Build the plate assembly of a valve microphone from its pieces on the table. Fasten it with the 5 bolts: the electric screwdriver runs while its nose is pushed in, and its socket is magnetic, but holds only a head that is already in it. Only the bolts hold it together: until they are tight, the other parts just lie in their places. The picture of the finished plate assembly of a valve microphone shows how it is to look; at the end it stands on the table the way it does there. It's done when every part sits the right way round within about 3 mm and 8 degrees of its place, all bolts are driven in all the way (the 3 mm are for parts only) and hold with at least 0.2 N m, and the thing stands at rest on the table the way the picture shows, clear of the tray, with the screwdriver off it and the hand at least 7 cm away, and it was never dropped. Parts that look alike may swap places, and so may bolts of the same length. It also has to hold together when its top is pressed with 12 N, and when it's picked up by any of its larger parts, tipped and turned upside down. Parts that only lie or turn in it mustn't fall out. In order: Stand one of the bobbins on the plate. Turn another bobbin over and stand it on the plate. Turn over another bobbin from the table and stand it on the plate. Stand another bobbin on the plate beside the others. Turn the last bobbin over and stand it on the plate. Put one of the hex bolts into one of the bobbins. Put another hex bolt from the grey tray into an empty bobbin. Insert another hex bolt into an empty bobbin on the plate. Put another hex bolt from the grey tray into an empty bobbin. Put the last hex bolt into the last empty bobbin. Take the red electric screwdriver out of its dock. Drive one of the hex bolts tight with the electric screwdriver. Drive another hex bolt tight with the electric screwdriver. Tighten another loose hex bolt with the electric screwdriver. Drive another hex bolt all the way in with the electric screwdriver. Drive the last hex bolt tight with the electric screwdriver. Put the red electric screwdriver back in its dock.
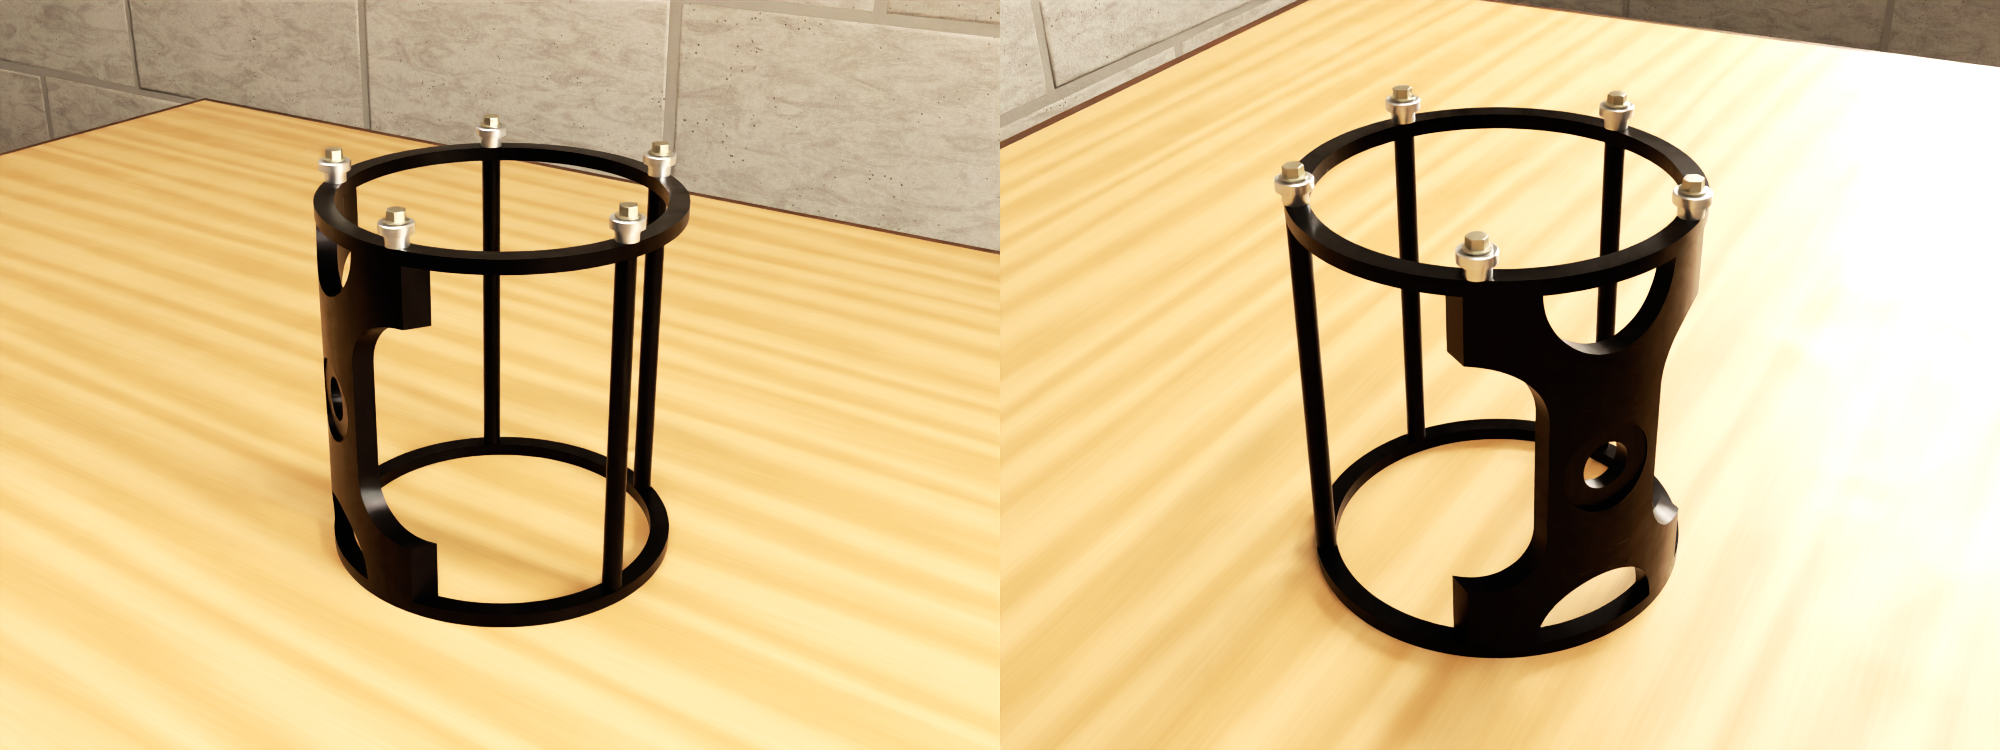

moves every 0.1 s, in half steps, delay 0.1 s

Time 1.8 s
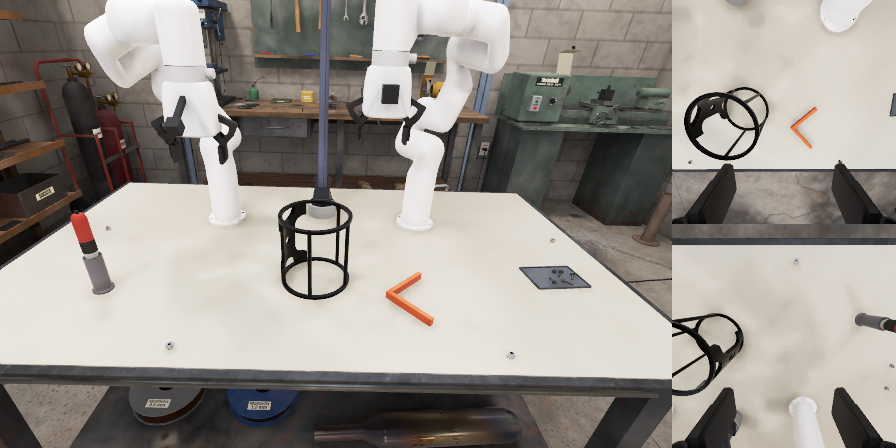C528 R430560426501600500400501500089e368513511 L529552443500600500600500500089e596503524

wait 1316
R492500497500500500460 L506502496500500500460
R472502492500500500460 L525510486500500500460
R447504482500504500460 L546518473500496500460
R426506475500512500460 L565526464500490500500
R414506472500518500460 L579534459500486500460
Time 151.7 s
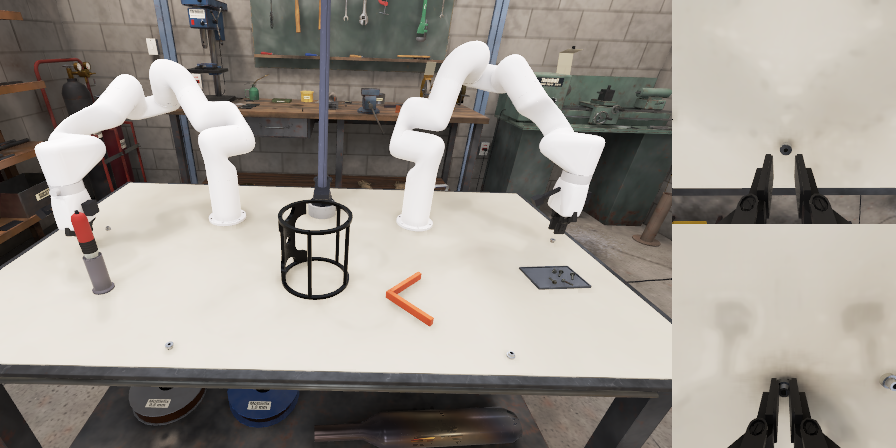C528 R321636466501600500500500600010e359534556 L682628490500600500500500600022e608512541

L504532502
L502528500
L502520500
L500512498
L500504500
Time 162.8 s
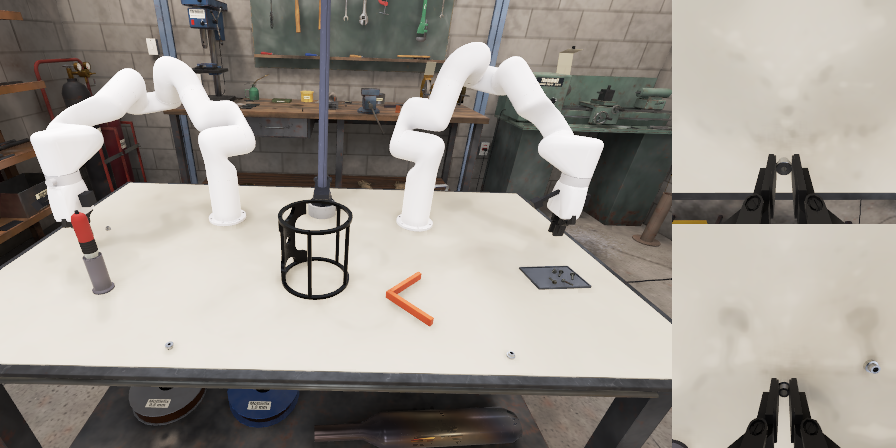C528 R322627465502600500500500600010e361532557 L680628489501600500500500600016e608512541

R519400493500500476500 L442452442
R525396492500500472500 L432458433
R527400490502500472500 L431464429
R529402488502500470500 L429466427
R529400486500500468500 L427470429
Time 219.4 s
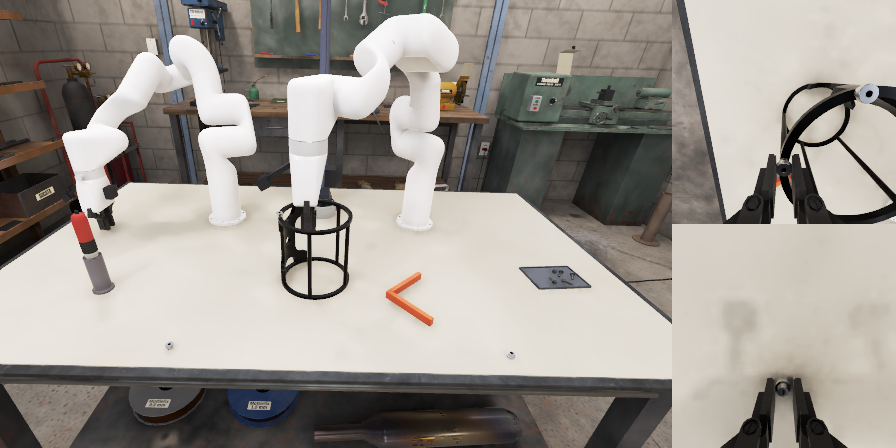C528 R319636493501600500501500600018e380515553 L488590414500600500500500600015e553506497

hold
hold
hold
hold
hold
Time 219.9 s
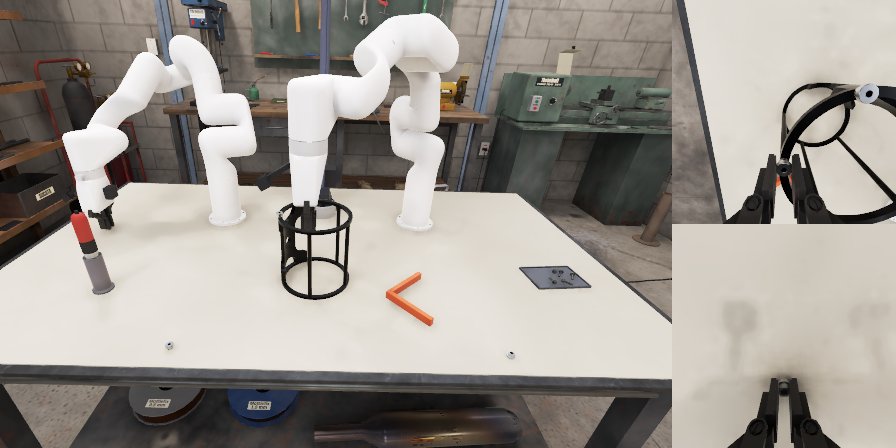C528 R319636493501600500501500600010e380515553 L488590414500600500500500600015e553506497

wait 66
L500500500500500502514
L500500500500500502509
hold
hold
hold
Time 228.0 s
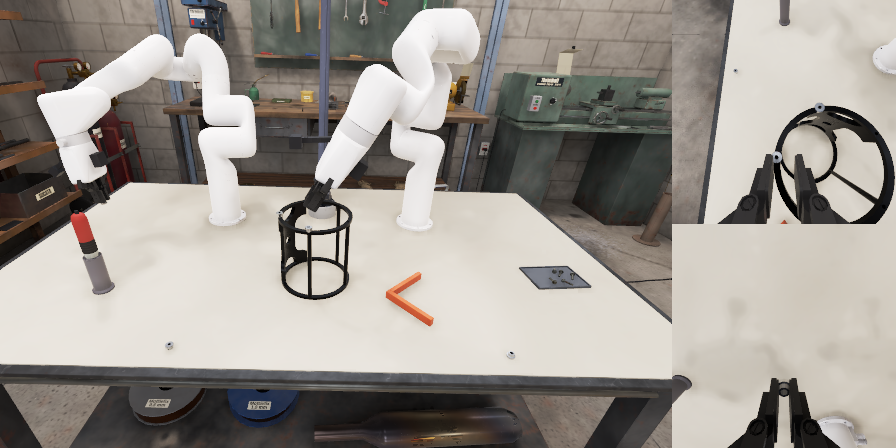C528 R331605481517599499501500600010e390513557 L491576417445584501501500600021e570501509

R554422446500498474500 L515484511502500558500
R556422446500498474500 L515484511502500558500
R558426446500500474500 L517482511500500558500
R562432444500500474500 L519482511500500558500
R568436445502500474500 L521484511500500556500
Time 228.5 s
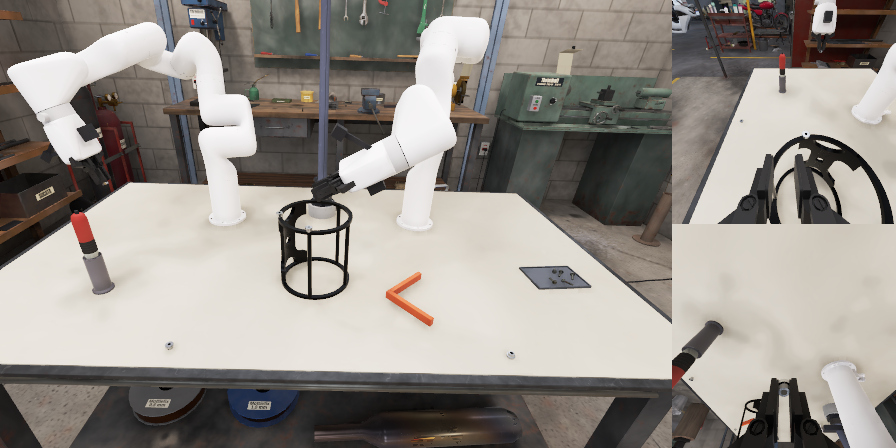C528 R346585466538593499501501600010e385512551 L495572420410544501501500600021e575500512

R572436447500500472500 L525486512500500554500
R578438449500500472500 L527482514501500546500
R578446451500500472500 L529482518500500530500
R584450450500500472500 L529486520501502518500
R583456454500500470500 L529488518
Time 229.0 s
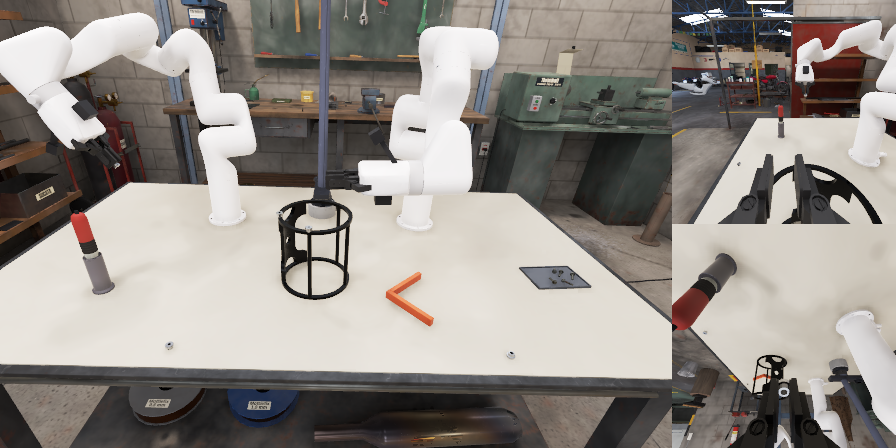C528 R366568452559581500501500600010e382510543 L501567424400503500500500600021e575501508

R585460456500500470500 L517492513
R589464456500500472500 L508496505
R593466456498500472500
R599468455498502472500
R599472459500502472500
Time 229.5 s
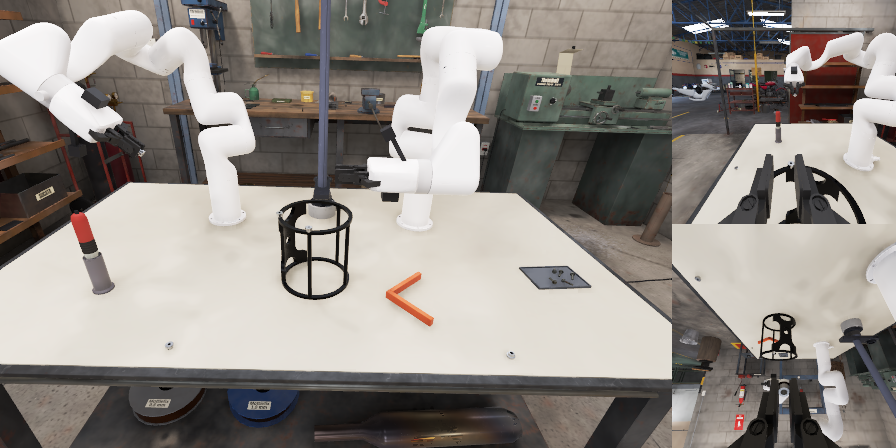C528 R390557439578563500500500600010e379509538 L505565427400500501501500600021e576500510

R603478465500500472500
R600484469500502474500
R606488471498502474500
R606494475498502474500
R606502479500502474500
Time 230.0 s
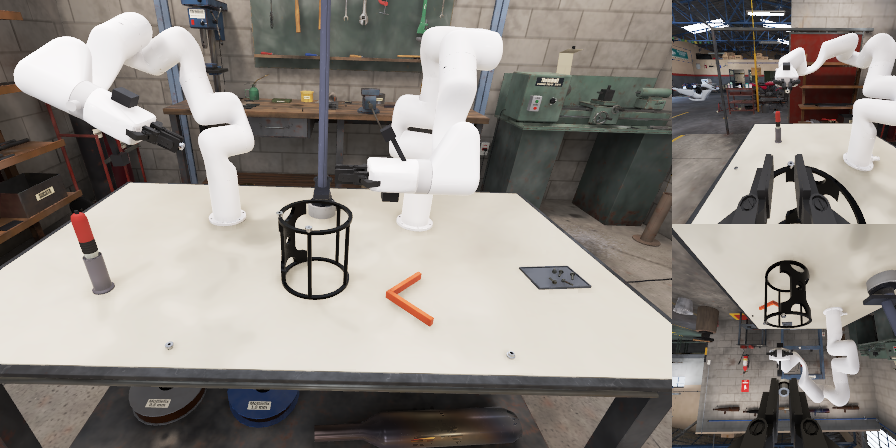C528 R418551430590543500500500600010e378508534 L505565427400500501501500600021e576500510

R603510483500502476500
R605518487500502476500
R599526493500502476500
R596534497500502478500
R596538501499502480500e501496458
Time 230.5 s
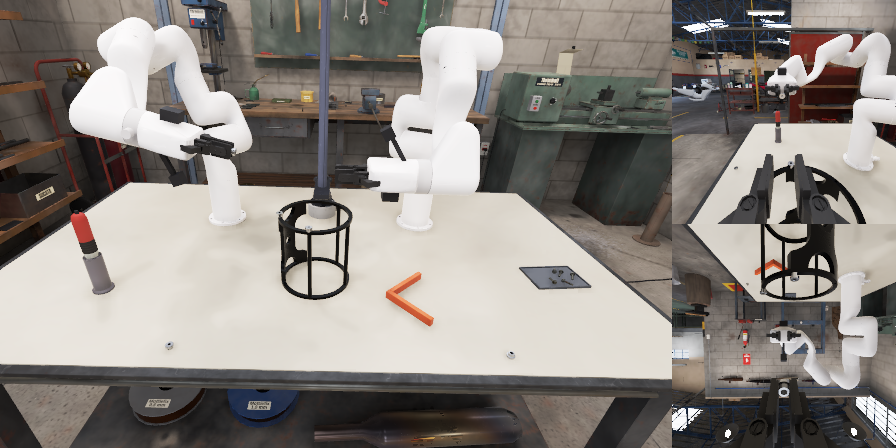C528 R447554426598521501500499600010e377507526 L505565427400500501501500600021e576500510

R598536501499504482500
R598534501499504482500
R596530503499502484500
R582524500501502488500
R574518501501502492500
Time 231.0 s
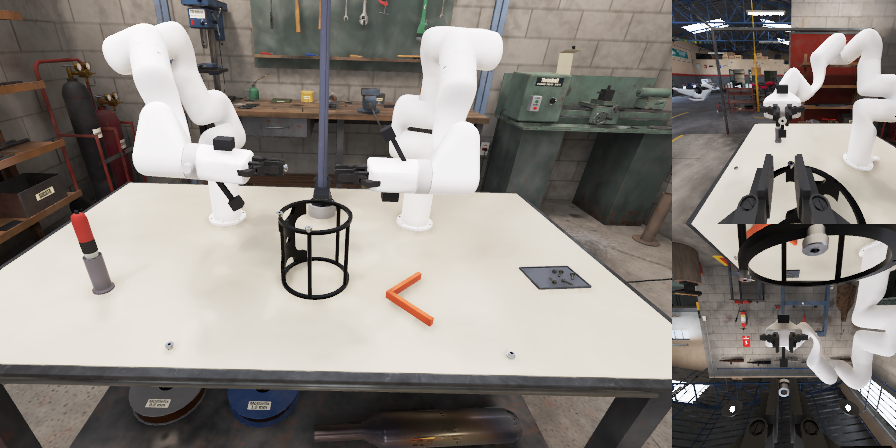C528 R473563426600503500500500600010e383505512 L505565427400500501501500600021e576500510

R554510498
R542504499e525496486
R528500498
hold
hold
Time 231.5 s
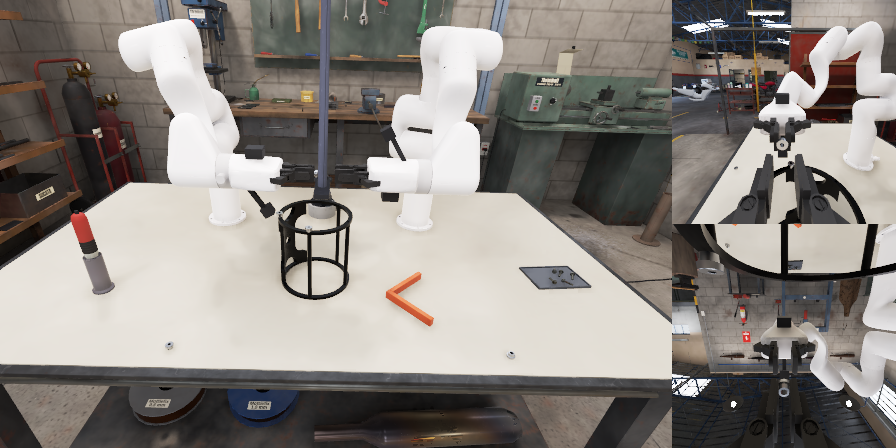C528 R488565426600500499501500600010e393503506 L505565427400500501501500600021e576500510

hold
hold
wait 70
L494500500
L480500499500500502500
L466500500
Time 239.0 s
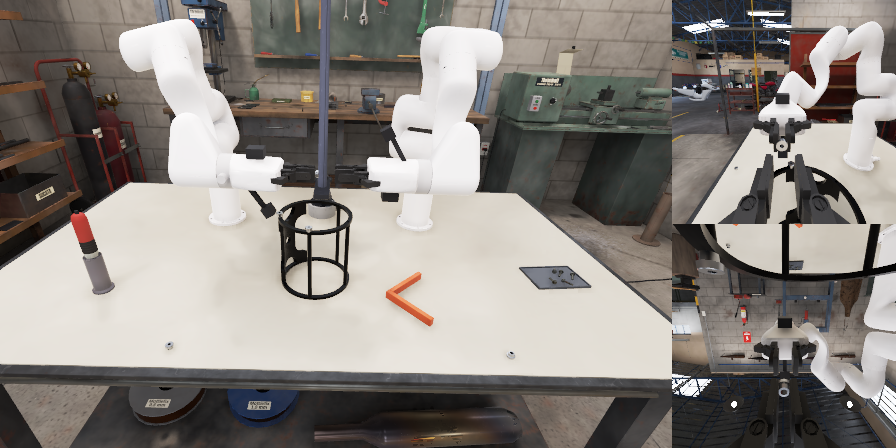C528 R488565426600500499501500600010e393503506 L505565426400500501501500600021e576500510

L460500499
L462498497
L470500498
L482500497
L492500499
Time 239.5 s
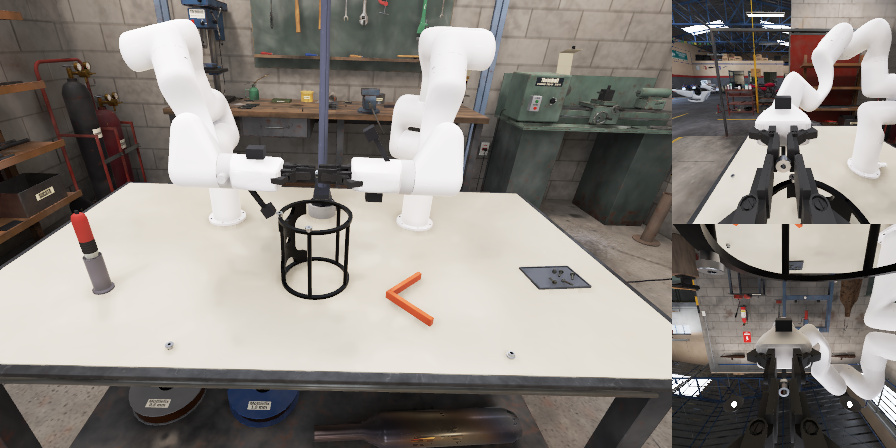C528 R488565426600500499501500600010e393503506 L496565426400499501501500600021e574501508

hold
hold
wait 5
L500500500500500500479
hold
hold
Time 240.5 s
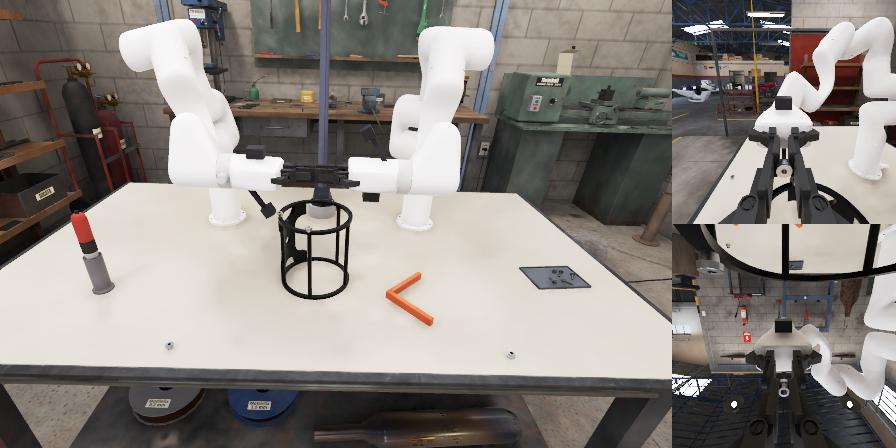C528 R488565426600500499501500600010e393503506 L495565426400499501501500600021e574501508

hold
hold
hold
hold
hold
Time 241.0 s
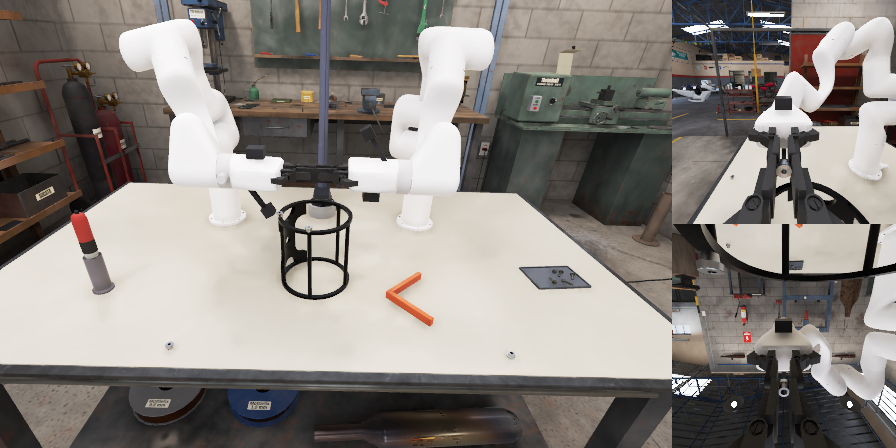C528 R488565426600500499501500600010e393503506 L495565426400499501501500600015e574501508

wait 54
R500500500500500500515
R500500500500500500510
hold
hold
hold
hold
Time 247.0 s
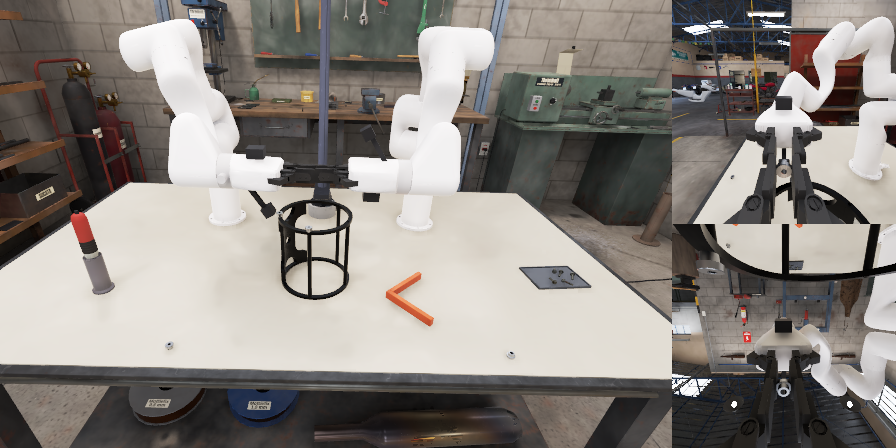C528 R488565426600500499501500600020e393503506 L495565426400499501501500600015e574501508

R488500501 L510500501
R466498502 L530502502500500496500
R452482501500500506500 L540506501501500484500
R452454503501498516505 L532508500500502464500
R453440491500498526500 L524510502500502448500
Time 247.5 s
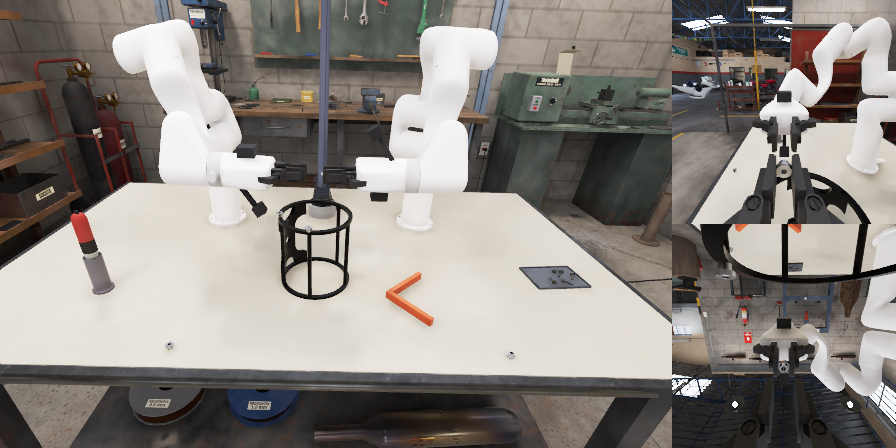C528 R482564426600502499501499600020e387504509 L500566426400504501501499600015e576500510

R456448473498500532500 L524512500498500442500e536500553
R457482461500500534500 L524516500498500442500
R449522450499500538497 L518516499500500440500
R446552446501498540500 L514516499500498440500
R448562446501498538500 L510518501498500442500
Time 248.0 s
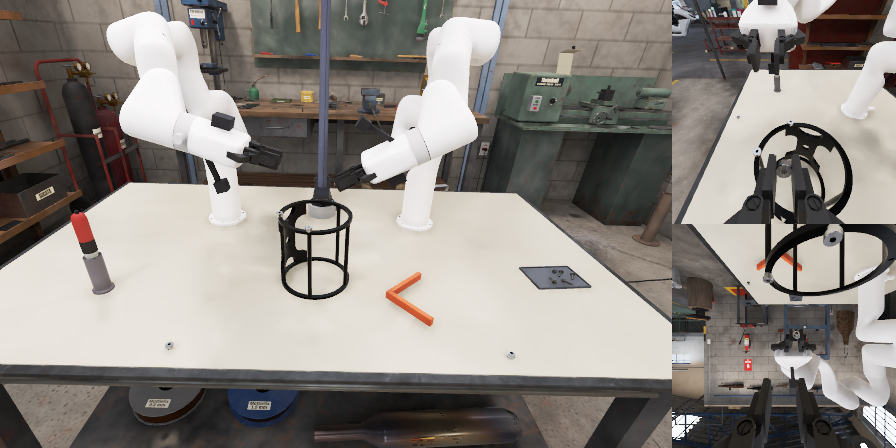C528 R469557418595531498502500600025e385504517 L506569426415552502501499600015e583500522

R451566451499500540507 L508522503498500442500
R451566453499500542500 L506524504500500440500
R453564455501500542500 L504524504500500440500
R453568455501500542500 L504524502500500440500
R451568451499500542500 L506526502500500442500
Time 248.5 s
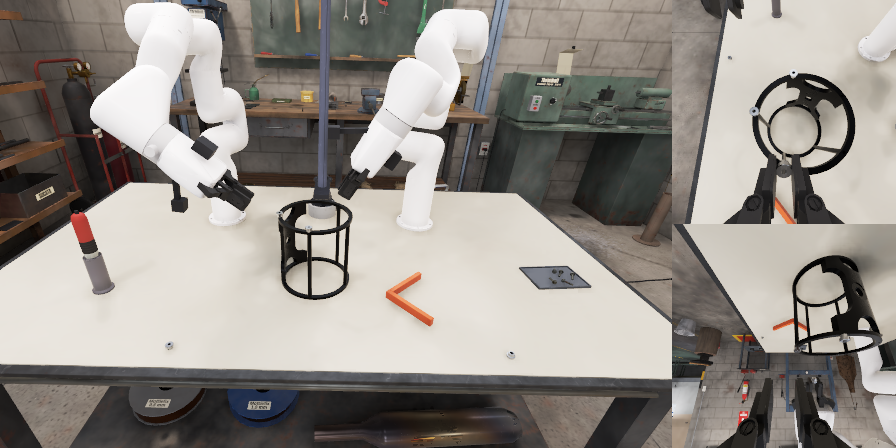C528 R455574405577564499501500600022e408501507 L509575426454589500500500600015e579500522

R451568453499500542500e596528450 L508526503502500446500
R447568452501500542500 L506528502501502454500
R447568456501500542500 L504534502500502468500
R447570456499500542500 L504538502501500480500
R451570455499500540500 L502538502
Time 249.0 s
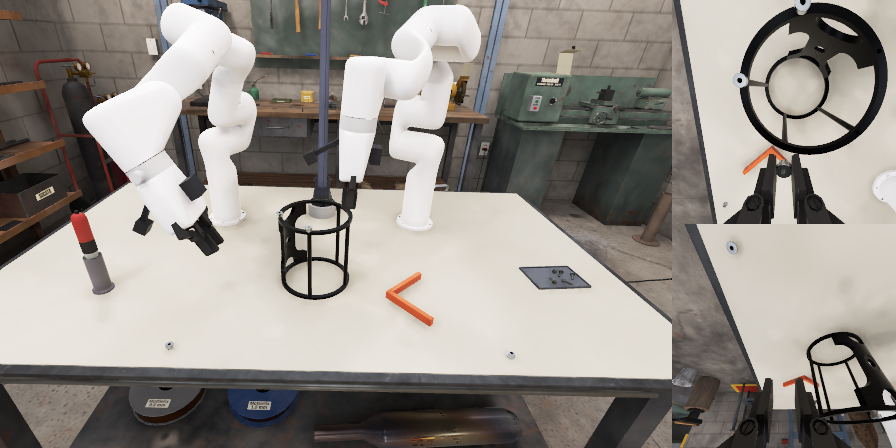C528 R440593392546589500501500600022e432509493 L511582426496600499500501600015e571500514

R449570452499500538500e554552450 L500528502
R449572450498500536500 L500514502
R455570457498500532500
R455568459498502528500
R466564466499500522500e525554462
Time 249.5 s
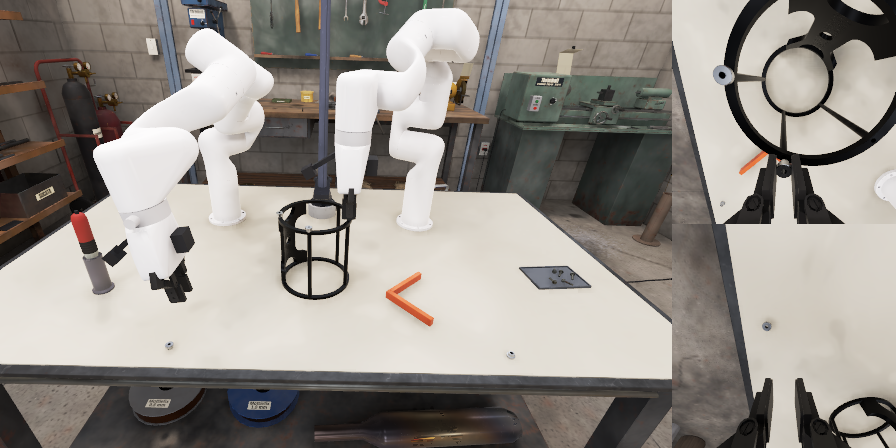C528 R426612379512599500500500600022e445523479 L511588427500600500500500600015e570500512

R474556472499500514500
R487544483499500508500
R491534491
R500524498498500500500
R500510500
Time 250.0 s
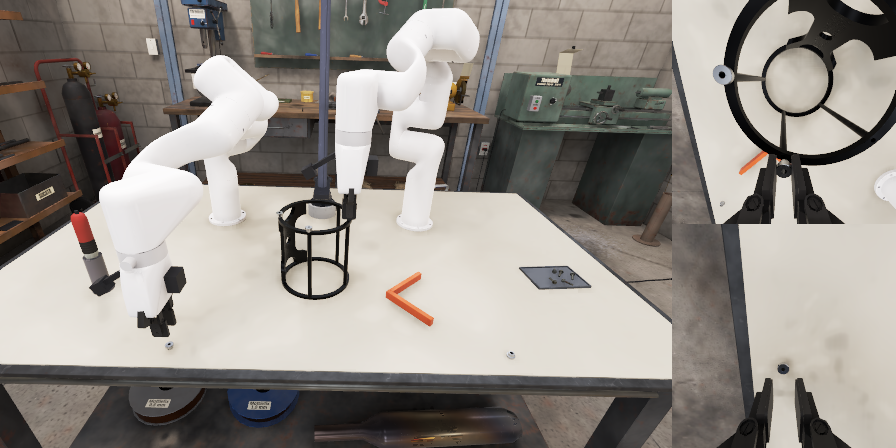C528 R420627373500600500500500600022e448534471 L511588427499600500500500600015e570500512

hold
hold
hold
hold
hold
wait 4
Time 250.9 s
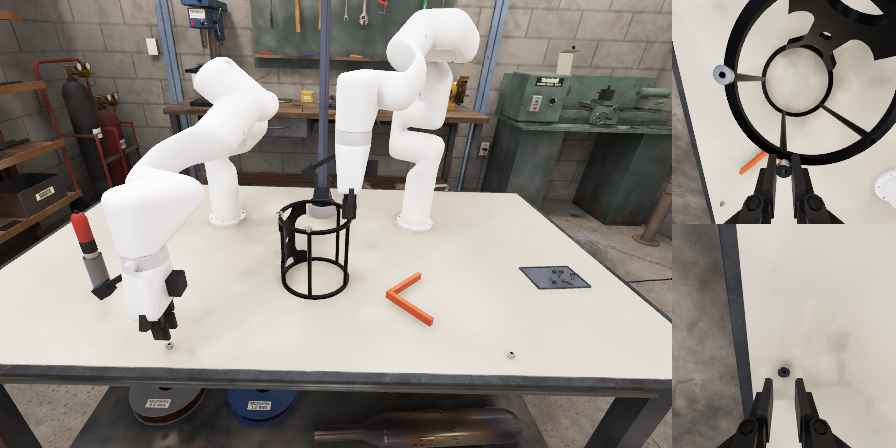C528 R420628373501600499501501600022e448534471 L511588427499600500500500600015e570500512

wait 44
L500504500
L498508500
L498510498
L498508498500500502500
L500508500
L502508500
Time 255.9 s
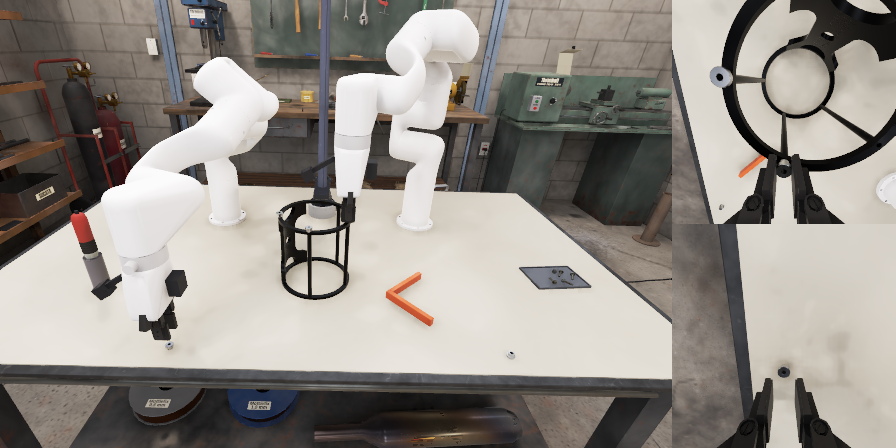C528 R420628373501600499501501600022e448534471 L510590426499600500500500600015e569500511

L500506500
L500500500
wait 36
R500502500
R500514500
R502526502
R502534502
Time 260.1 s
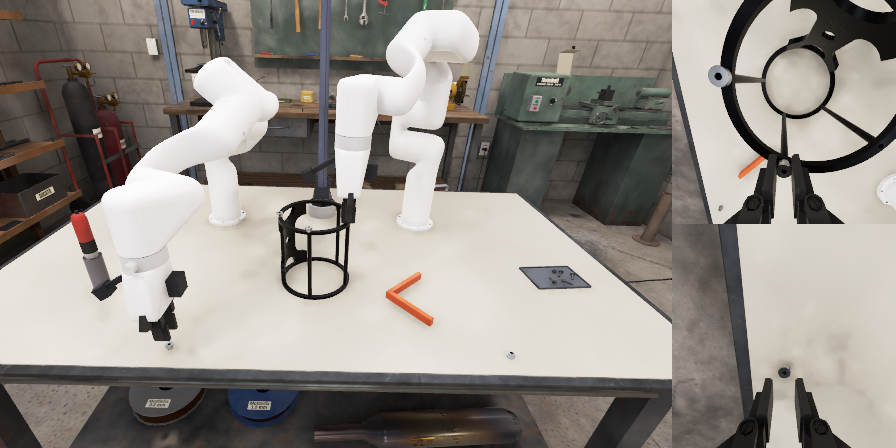C528 R420629373501600499501501600022e448534470 L510590426499600500500500600015e569500511

R500532500
R498526500
R500518500
hold
R500502500
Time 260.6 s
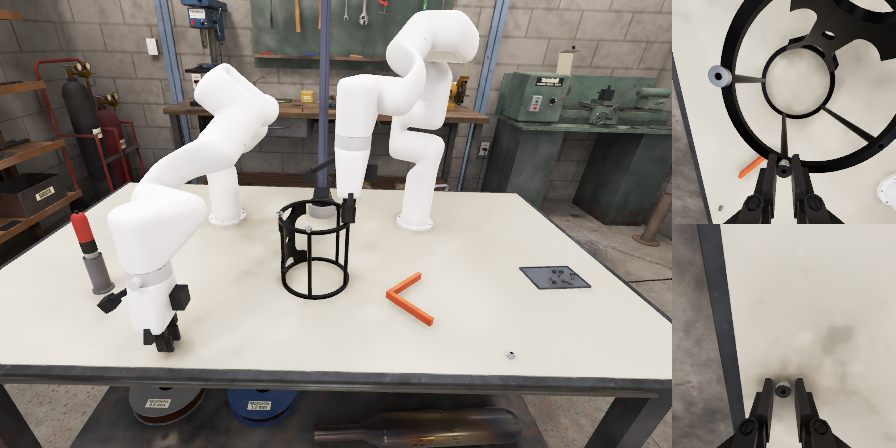C528 R420637373501600500501500600022e449537468 L510590426499600500500500600015e569500511

hold
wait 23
R500500500500500500478
hold
hold
hold
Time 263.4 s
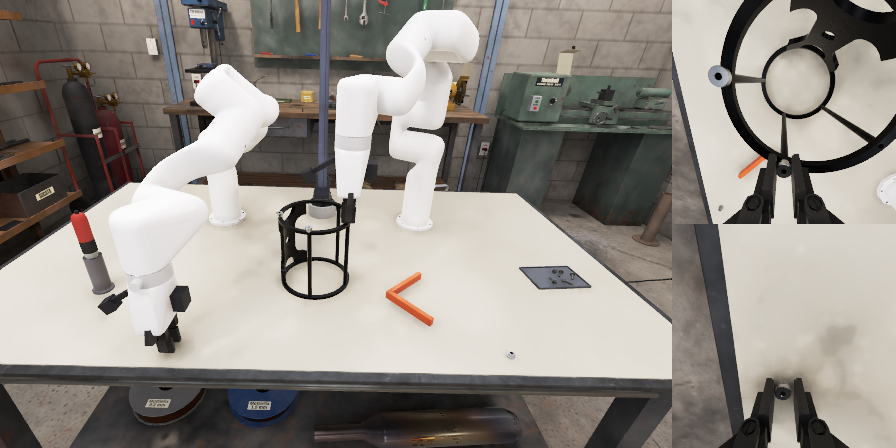C528 R420637373501600499501501600016e449537468 L510590426499600500500500600015e569500511

hold
hold
hold
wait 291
L500500500500500500514
L500500500500500500509
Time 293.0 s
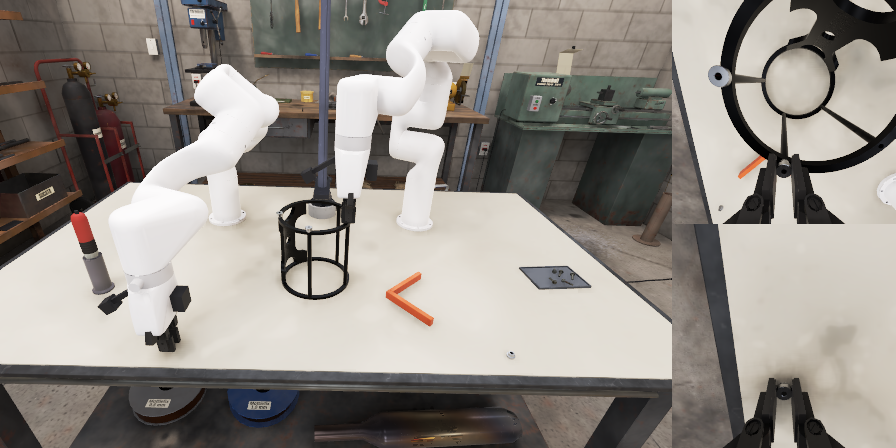C528 R420637373501600499501501600015e449537468 L510590426499600500500500600015e569500511

hold
hold
R500498500 L500498500500500500494
R500482500 L502482500
R498462500 L506462496
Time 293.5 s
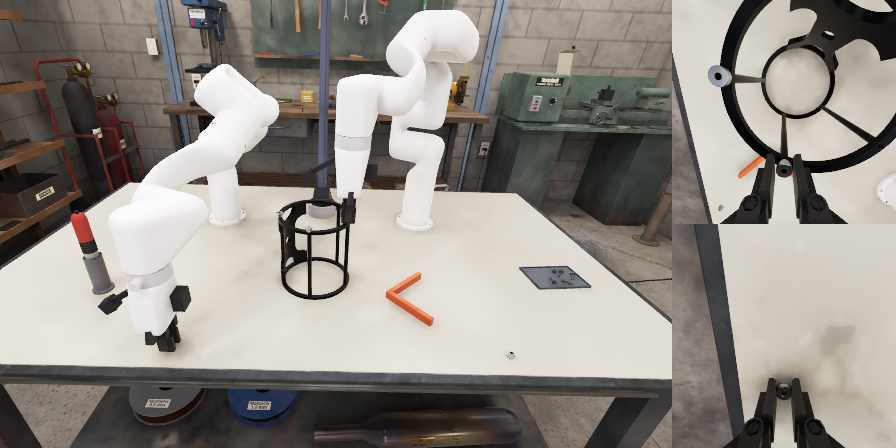C528 R420637373501600500501500600015e449537468 L511590427499600500500500600018e569500511

R498448498e499482514 L532466476
R502448502 L563490458
R502454500 L584512446
R498462500 L582520443
R498480500 L582530445
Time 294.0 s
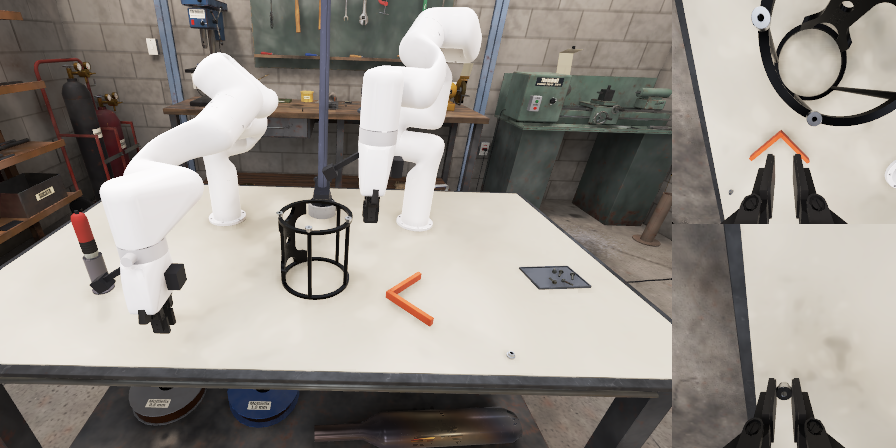C528 R420624373500600499501501600015e448532472 L524586417499600500500500600018e571500511

L582532445
L580536447500500498500
L584536448
L582538447
L582538445
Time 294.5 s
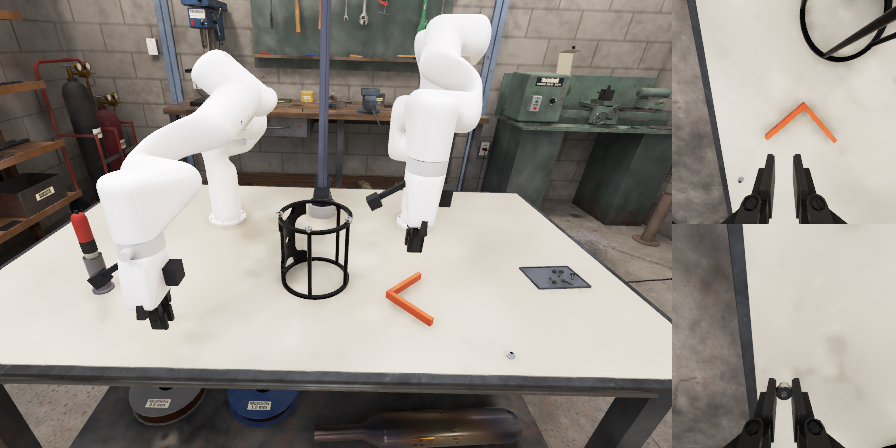C528 R420622373501600499501501600015e447531472 L547595402499600501500499600018e570502502

L578542449
L578544445
L576544447
L578544447498500498500
L582544447
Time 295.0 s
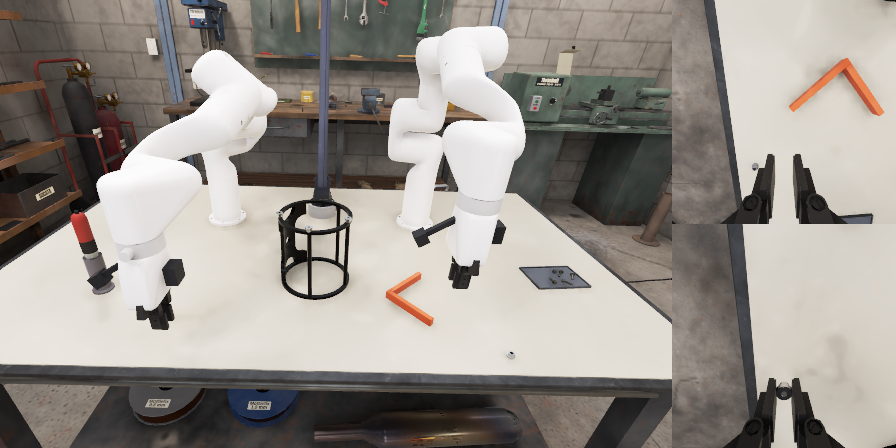C528 R420622373501600499501501600015e447531472 L569607387500600501500499600018e569507488

L576544449
L573544453
L567544458
L554542466
L544544473
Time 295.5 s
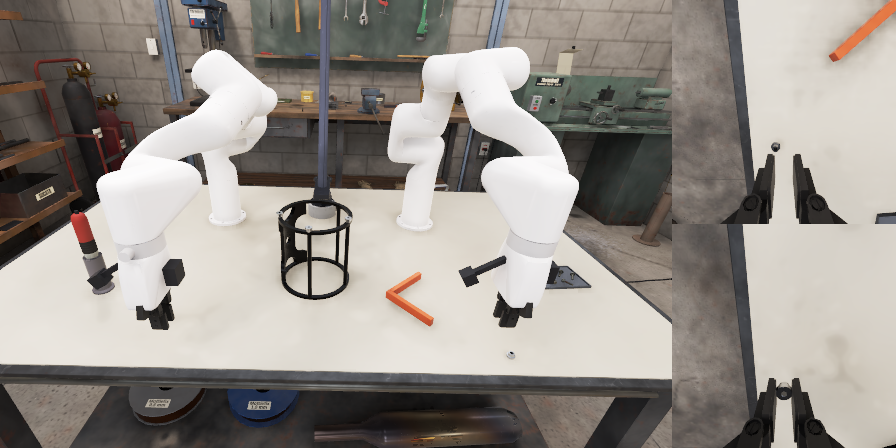C528 R420622373501600499501501600015e447531472 L589619375500600501500499600018e572516473

L527540482
L512532495
L502518498
hold
hold
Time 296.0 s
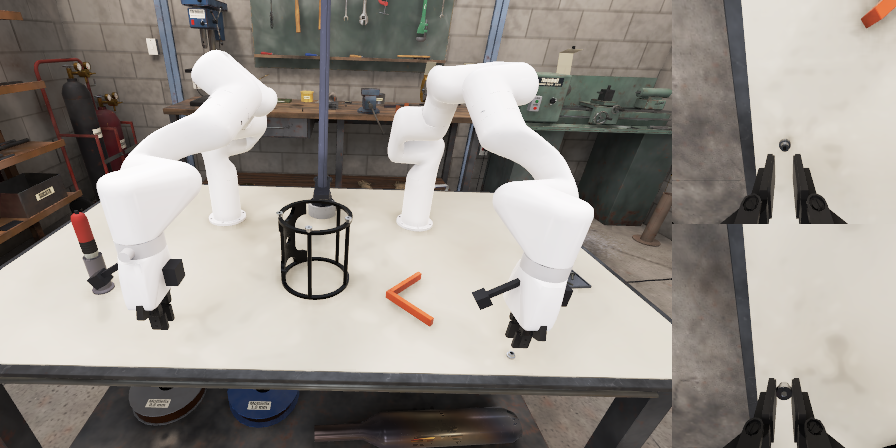C528 R420622373501600499501501600015e447531472 L594627372500600500500500600018e575522466

hold
hold
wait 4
Re490492499
Re468474500
Re448464498
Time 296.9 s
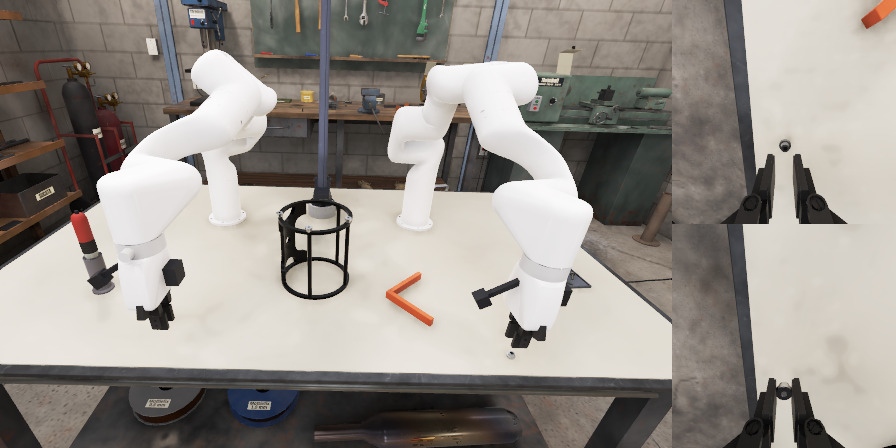C528 R420622373501600500501500600015e446530472 L594627372500600500500500600018e575521466

R500500500e444464498
Re444468500
Re444474498
R500498500e446478498
Re458486499
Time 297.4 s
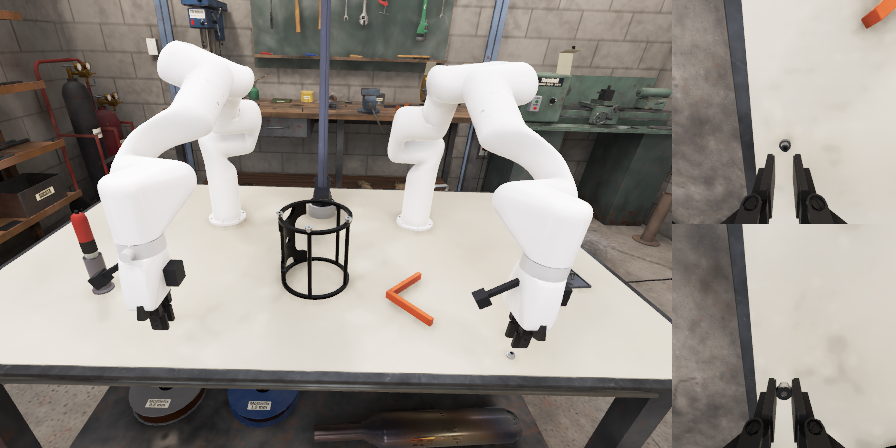C528 R420622373500600500501500600015e432522472 L594627372500600500500500600018e575521466

hold
hold
hold
hold
R500500500
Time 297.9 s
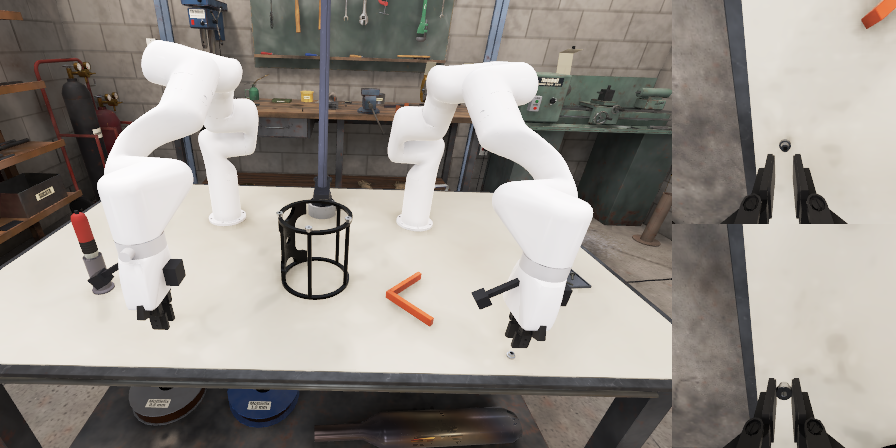C528 R420622373501600499501501600015e427520472 L594627372500600500500500600018e575521466

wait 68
R500498500
R502480500
R504456502
R517434511
R534430528
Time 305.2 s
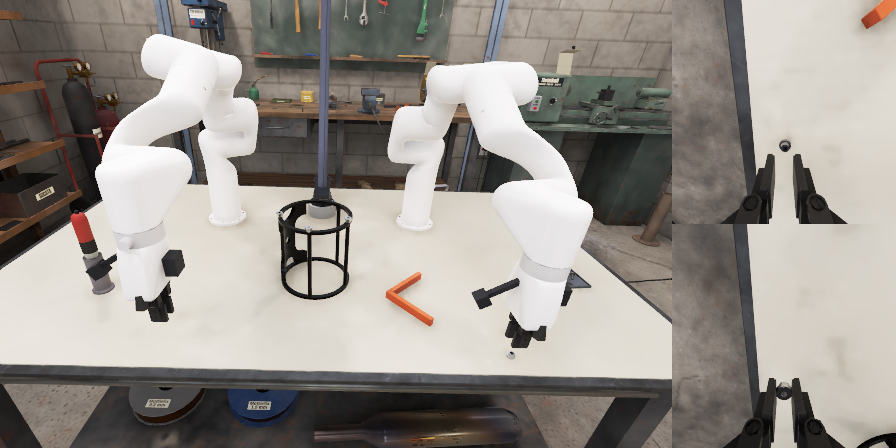C528 R421615373501600499501501600015e426518473 L594627372500600500500500600018e575521466

R551426544
R554428554
R558434558
R564434559
R564440559
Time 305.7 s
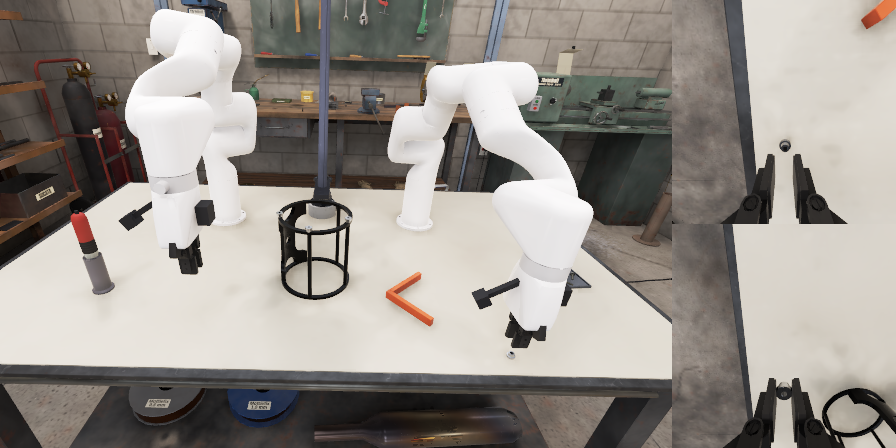C528 R435596387501600499501501600015e423508488 L594627372500600500500500600018e575521466

R564442561
R566444561
R566450563
R572454565
R574460565
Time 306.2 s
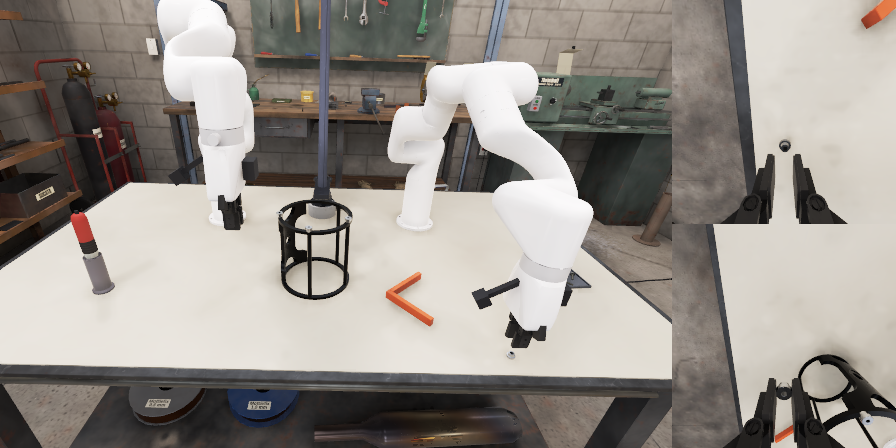C528 R453581404501600499501501600015e418502502 L594627372500600500500500600018e575521466

R574468565
R578472567
R577480569
R577488569
R578494567
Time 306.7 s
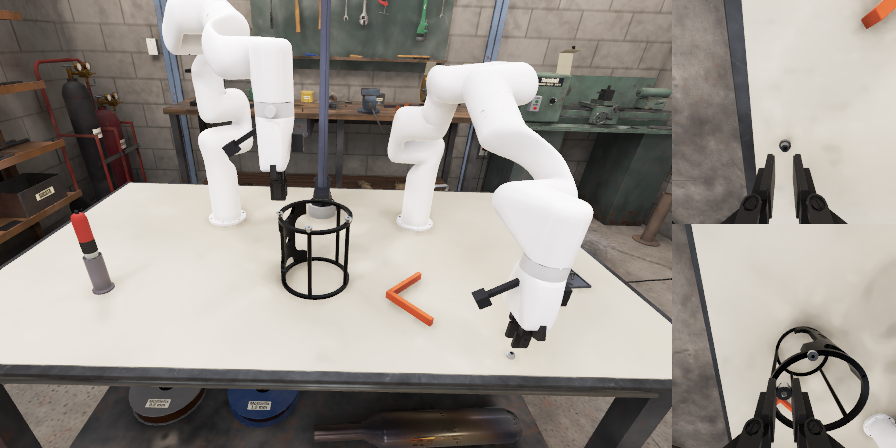C528 R474574422501600499501501600015e414501510 L594627372500600500500500600018e575521466

R576500565
R576510567
R573516569
R568524565
R564530559
